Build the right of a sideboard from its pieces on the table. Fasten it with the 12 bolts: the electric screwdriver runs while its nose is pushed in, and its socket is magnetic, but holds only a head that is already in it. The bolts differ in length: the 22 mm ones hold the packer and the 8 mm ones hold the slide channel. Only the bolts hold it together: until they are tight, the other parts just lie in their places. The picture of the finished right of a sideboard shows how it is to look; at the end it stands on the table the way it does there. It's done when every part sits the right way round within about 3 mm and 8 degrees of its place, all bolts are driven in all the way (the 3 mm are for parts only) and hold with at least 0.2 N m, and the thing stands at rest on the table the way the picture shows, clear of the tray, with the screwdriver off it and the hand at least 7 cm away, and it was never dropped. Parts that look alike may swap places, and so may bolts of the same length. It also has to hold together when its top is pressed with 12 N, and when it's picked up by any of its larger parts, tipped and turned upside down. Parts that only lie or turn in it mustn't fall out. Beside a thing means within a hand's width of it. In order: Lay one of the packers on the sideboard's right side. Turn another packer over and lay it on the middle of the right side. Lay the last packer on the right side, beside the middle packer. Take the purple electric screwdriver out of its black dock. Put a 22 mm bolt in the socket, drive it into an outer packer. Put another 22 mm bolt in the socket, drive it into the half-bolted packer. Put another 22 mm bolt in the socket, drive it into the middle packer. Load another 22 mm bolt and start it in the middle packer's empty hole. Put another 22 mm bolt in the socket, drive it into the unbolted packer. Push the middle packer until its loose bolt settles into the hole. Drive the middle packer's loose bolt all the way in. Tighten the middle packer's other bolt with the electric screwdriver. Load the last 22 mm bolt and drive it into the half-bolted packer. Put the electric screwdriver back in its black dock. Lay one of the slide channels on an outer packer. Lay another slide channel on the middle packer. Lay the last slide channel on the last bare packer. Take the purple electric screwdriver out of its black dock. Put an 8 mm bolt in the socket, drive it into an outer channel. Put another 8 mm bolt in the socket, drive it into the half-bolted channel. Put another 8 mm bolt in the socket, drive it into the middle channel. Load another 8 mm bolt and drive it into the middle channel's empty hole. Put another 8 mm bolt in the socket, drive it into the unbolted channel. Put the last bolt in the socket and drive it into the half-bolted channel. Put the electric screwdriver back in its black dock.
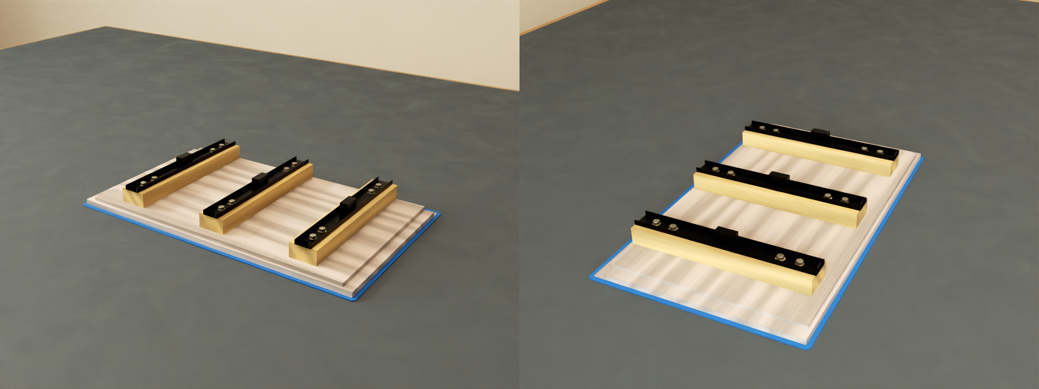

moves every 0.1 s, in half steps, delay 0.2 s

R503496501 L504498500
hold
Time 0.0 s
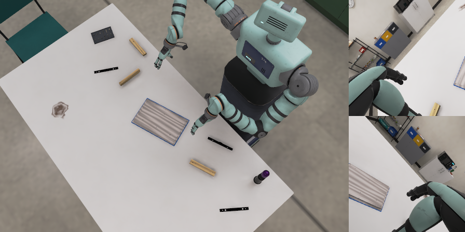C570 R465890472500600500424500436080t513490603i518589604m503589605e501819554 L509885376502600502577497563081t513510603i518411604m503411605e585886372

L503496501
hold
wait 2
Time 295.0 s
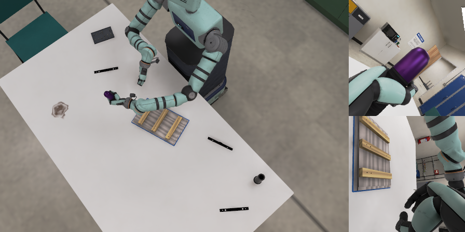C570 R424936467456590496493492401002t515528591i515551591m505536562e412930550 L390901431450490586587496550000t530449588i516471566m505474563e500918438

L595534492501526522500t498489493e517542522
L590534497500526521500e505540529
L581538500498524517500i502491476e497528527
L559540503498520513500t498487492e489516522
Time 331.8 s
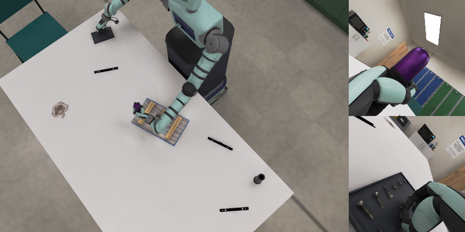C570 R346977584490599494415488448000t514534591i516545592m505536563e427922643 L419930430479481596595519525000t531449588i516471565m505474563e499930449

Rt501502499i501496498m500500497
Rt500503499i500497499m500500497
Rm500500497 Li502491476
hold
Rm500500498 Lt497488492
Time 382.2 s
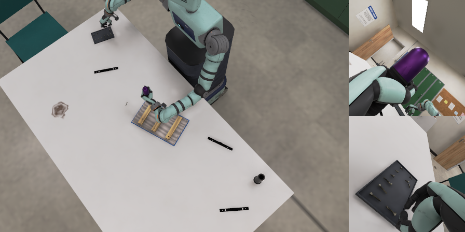C570 R357970591512599503405512471000t515530591i515549592m505536562e433928642 L435922452505480598598520499000t530449588i516472565m504473563e517944453

R506518490500496500500
R506514494
R503510498
R503506501 Lt498489493
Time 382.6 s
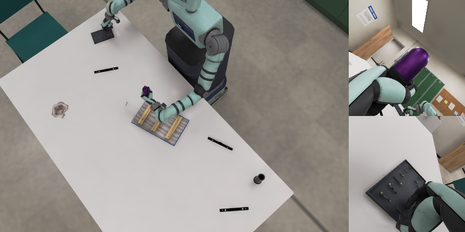C570 R358975589512599505406513467000t515530591i515549592m505536562e433930640 L435922452505480598598520499000t531449587i517472565m504473563e517944453

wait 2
R503498501t499503500i500498501
Rt500505500i501496501
Ri501495500 Li501490476
Rt500505500i500495500
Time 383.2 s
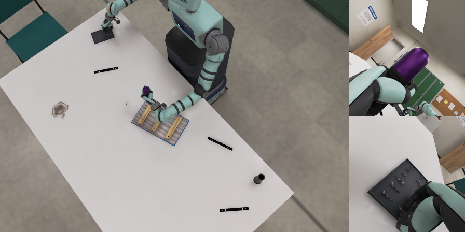C570 R358977588512599504406513467000t515531591i515548592m505536562e433931640 L435922452505480598598520499000t531448587i517472565m504473562e517944453

Rt500501499i500499499
Rt500502498i500497498m500500498
Rm500500497 Lm501490482
Rt501503498
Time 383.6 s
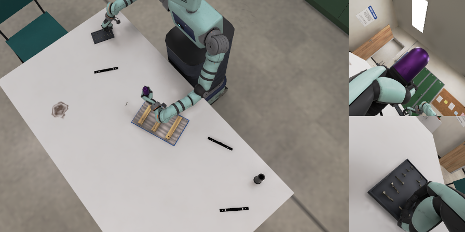C570 R358977588512599504406513467000t514534591i516545592m505536562e433931640 L435922452505480598598520499000t531448587i516472565m504473562e517944453

Rm500500497
Rm500500497
hold
Rm500500498
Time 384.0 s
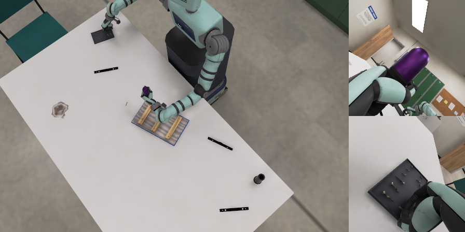C570 R358977588512599504406513467000t515533590i516544591m505537559e433931640 L435922452505480598598520499000t531448587i516472565m505473563e517944453

hold
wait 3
Rt500503499
L503492501
R503494505499498503500 L501482502
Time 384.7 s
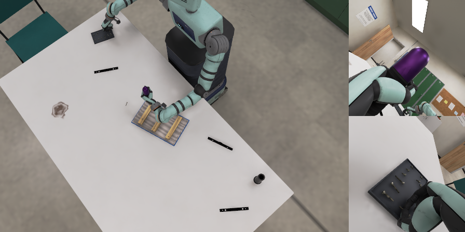C570 R358977589512599505406513467000t515533590i516544591m506537556e433931640 L435922452505480598598520499000t531448587i516472565m505473563e517944453

R506490503502496508500 L498472501
R512480489506494519500t500502499m500500501 L499468503
R518472467511490528500 L501464502
R525470435517482525500 L500454500
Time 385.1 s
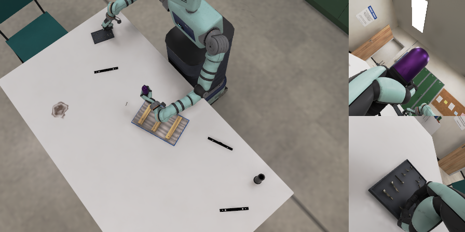C570 R359975588505600507407507465000t515534591i516544592m506537557e436931641 L434918452505480598598520499000t531448587i516472565m505473563e517943452

R532474411520474519500m500500501e481526462 L497448499
R536478401522472515500i501498499 L496444500
R536478401521472513500 L497442502
R536478406520472514500i500498499m500500501 L496442505
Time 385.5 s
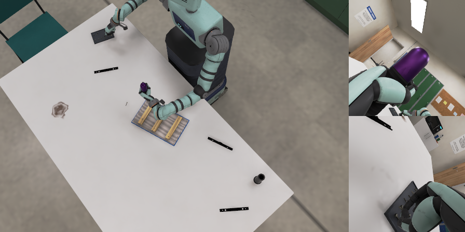C570 R364970573488597519413499451000t515534591i516544592m506536558e435935637 L434909452505480598598520499000t531448587i516472565m505473563e516941451

R537478408520474514500 L496444505
R539476407518474515500 L494446506m500490482
R539472407514474517500 L492448507500498500500
R538470405511474519500 L491450505500496500500
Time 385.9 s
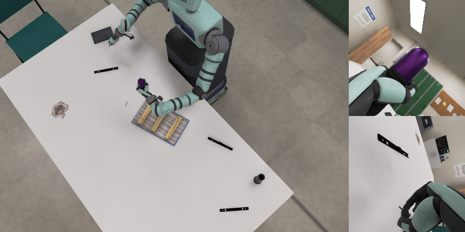C570 R372965550469590531426498432000t515534590i516544592m506536558e426942620 L432896453505480598598519499000t531448587i516472565m505473563e513937447

R539470402509474520500 L490450506
R538472405507474521500e474508430 L486454508500496500500
R537472408507472521500 L483456510500494500500
R537470408508472523500 L481460511499492498500
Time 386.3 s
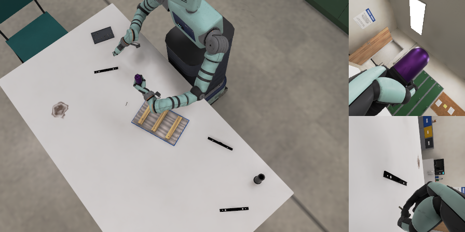C570 R379959528450581530442494419000t515534590i516544592m506536558e421946604 L428886454503480598598519501000t531448587i516472565m504473562e510934445

R536470409507474524500 L478464510497492499500
R536472409506474522500e477488430 L474470510497490499500
R536474409507474521500 L468476513499488498500i501490476
R537474410508474523500 L463482516499486498500e475500517
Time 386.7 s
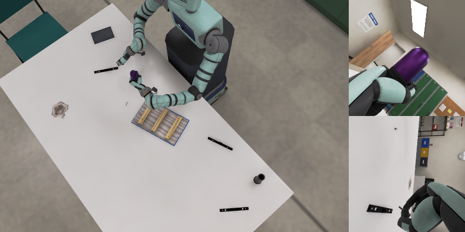C570 R386954509433570524459491409000t515534590i516544592m506536558e418946592 L424879455498480598598519506000t531448587i516472565m504473562e507931444

R537472410506472522500 L460488518499484498500
R533470412506472522500e477468430 L456492520499482498500
R534470410507474521500t499501500 L456496523499482498500
R535472411507474521500 L456496523498484497500
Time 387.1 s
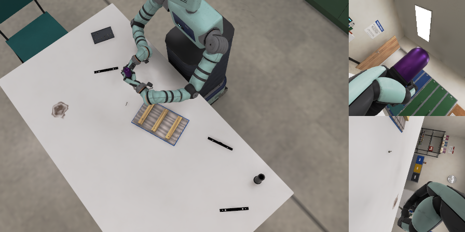C570 R394947485416553511482492402000t515534590i516544592m506536558e413941572 L413876458486480597597517518000t531448587i516472565m504473562e500930448

R538472412507472521500 L456496520498484497500
R536472413507472521500e485452433 L462496514499488498500
R532474418507474521500 L470496512499494498500
R524478433505478518500 L474496510499496498500
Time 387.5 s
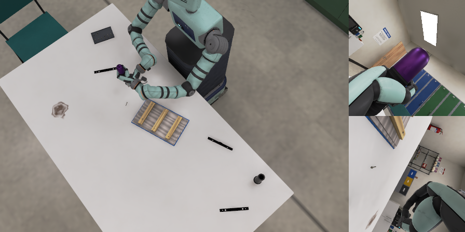C570 R401941465407537497502497400000t514534591i516544592m506536558e411933555 L403876462476480595595516527000t531448587i516472565m504473562e496929451

R517484453503484510500 L480498509e490490499
R509490479502492503500 L491496508
hold
L502496503497498499500
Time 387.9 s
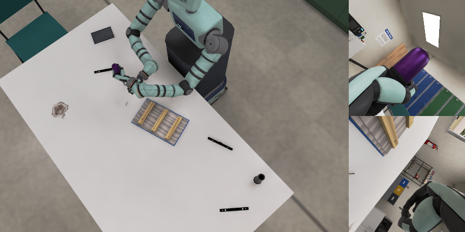C570 R405937453405528487514501401000t514534591i516544592m506536558e411927547 L398877463474480595595515529000t531448587i516472565m504473562e493928452

L502496503
Lm501490483
hold
Rt501501500 Lt497489493
hold
